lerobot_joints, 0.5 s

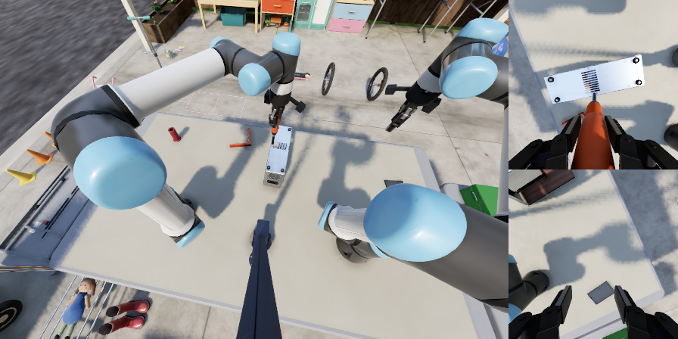R joints -20 -17 99 83 90 100, 451 -420 380, 0 0 -100, 87 -50 0, 60. L joints 33 5 87 94 89 -72, 433 13 330, 0 -2 -100, -96 27 -1, 42. Camera -95 12 846, 48 9 -87, 18 -98 0
{"right_j1.pos": -20.0, "right_j2.pos": -16.6, "right_j3.pos": 99.3, "right_j4.pos": 82.7, "right_j5.pos": 90.1, "right_j6.pos": 99.8, "right_grip.pos": 70, "left_j1.pos": 33.2, "left_j2.pos": 5.3, "left_j3.pos": 87.4, "left_j4.pos": 93.7, "left_j5.pos": 89.4, "left_j6.pos": -72.2, "left_grip.pos": 49}

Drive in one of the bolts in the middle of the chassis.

{"right_j1.pos": -20.0, "right_j2.pos": -16.6, "right_j3.pos": 99.3, "right_j4.pos": 82.7, "right_j5.pos": 90.1, "right_j6.pos": 99.8, "right_grip.pos": 70, "left_j1.pos": 33.4, "left_j2.pos": 5.6, "left_j3.pos": 87.6, "left_j4.pos": 94.1, "left_j5.pos": 89.6, "left_j6.pos": -71.9, "left_grip.pos": 38}
